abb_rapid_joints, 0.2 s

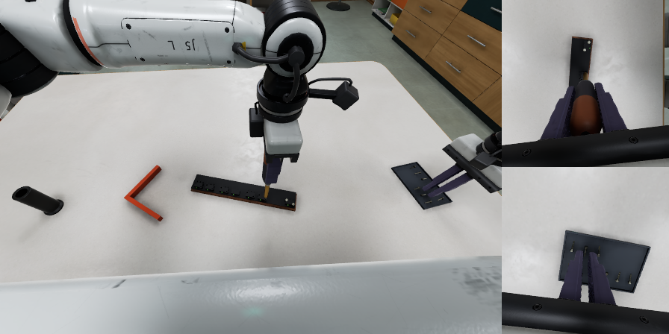R joints 21 87 -37 95 -94 74 -97, 364 -538 31, 0 0 -100, 97 23 0, 10. L joints 99 4 -92 96 -81 88 2, 365 -58 173, 0 0 -100, -100 0 0, 32. Torso joints 326. Base. Camera 141 -4 523, 56 -3 -83, -5 -100 0
T_ROB_R: MoveAbsJ [20.6,87.4,-36.6,94.6,-93.9,74.2,-97.3], vmax, fine, tool0;
T_ROB_R: g_MoveTo 9.5;
T_ROB_L: MoveAbsJ [99.3,4.1,-91.8,96.5,-80.8,87.8,1.9], vmax, fine, tool0;
T_ROB_L: g_MoveTo 32.0;
Set_torso [326.0];
Set_base [0.0,0.0,0.0];

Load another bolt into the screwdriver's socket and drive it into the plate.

T_ROB_R: MoveAbsJ [20.6,87.5,-36.6,94.6,-93.9,74.2,-97.3], vmax, fine, tool0;
T_ROB_R: g_MoveTo 9.8;
T_ROB_L: MoveAbsJ [99.3,4.1,-91.7,96.7,-80.7,87.8,2.1], vmax, fine, tool0;
T_ROB_L: g_MoveTo 22.1;
Set_base [0.0,-0.1,0.0];
